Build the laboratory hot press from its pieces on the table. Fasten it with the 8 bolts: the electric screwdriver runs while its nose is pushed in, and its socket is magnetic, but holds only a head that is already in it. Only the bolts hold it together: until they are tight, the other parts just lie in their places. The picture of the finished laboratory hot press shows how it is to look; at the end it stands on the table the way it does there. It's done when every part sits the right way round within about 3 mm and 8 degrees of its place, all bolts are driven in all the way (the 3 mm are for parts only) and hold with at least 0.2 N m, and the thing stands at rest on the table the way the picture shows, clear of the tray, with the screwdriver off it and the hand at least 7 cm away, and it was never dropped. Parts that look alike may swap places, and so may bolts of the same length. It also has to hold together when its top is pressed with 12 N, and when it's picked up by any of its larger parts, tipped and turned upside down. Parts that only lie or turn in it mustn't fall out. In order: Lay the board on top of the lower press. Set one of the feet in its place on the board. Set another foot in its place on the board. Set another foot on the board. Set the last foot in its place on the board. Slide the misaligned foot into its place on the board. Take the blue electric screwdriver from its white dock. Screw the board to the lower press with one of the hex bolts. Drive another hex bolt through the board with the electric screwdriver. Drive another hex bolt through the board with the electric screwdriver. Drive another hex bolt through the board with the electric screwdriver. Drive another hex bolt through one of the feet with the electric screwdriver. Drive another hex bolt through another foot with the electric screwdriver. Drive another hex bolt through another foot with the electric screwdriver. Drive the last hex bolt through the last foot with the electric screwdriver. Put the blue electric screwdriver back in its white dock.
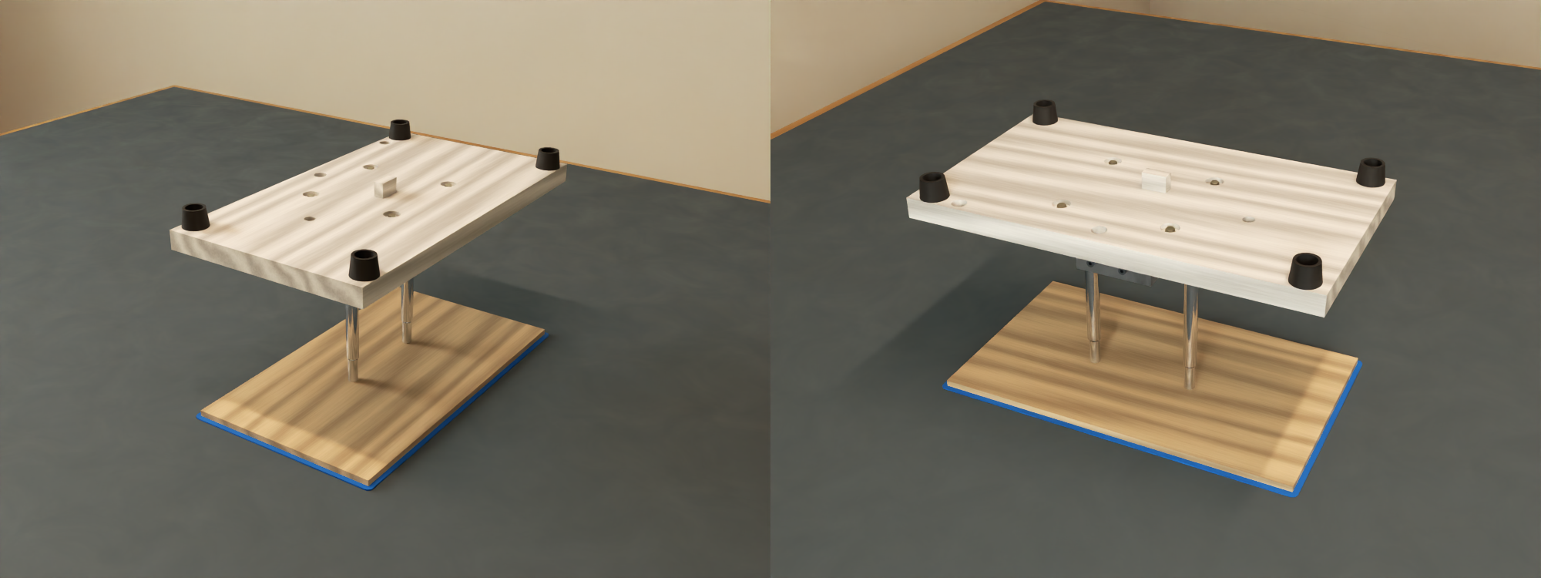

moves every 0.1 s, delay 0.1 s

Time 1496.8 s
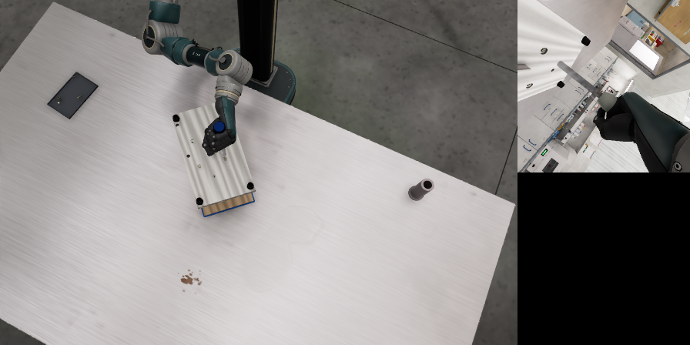C572 R465748345423510437564513424000t535564602i520538567m506537567r491533562l478532559e431771442

hold
hold
hold
hold
Rr500508493
hold
Ri501506491
hold
hold
hold
hold
hold
hold
hold
Rr499508492
hold
hold
hold
hold
Rr498508493
hold
hold
hold
Rl499510490
hold
hold
Rr500508493
hold
hold
hold
Rl500510489
hold
hold
hold
hold
Rl499510489
hold
Rr499508492
hold
hold
hold
hold
hold
hold
Rl500510488
hold
hold
hold
hold
hold
Ri500507490
Rr498508493
Rl499510489
hold
hold
hold
hold
Rr499509493
hold
Rr500509493
Rl500510489
hold
hold
hold
hold
hold
Rr499508492
hold
hold
Ri501506491
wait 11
Rr498508493
hold
hold
hold
hold
hold
Rr499509493
hold
hold
Rr500508493
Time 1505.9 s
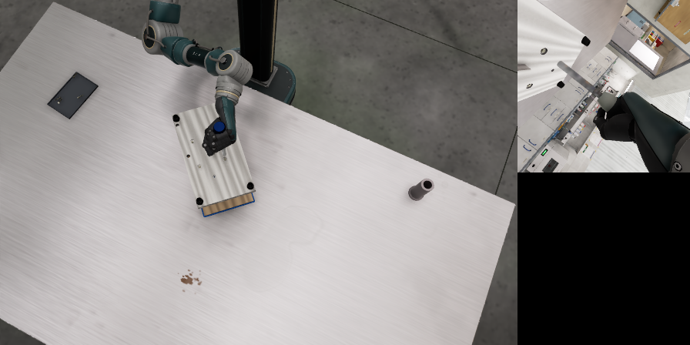C572 R465748345423510437564513424000t535564602i520538567m506537567r491533562l478532560e431771442

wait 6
Rr499508492l499510490
hold
hold
hold
Rl500510489
hold
R498497501501501497500e497496498
R493494500503502492500e493489494
R486493500506504486500m499507493e488483490
R477498503509507479500e481480490
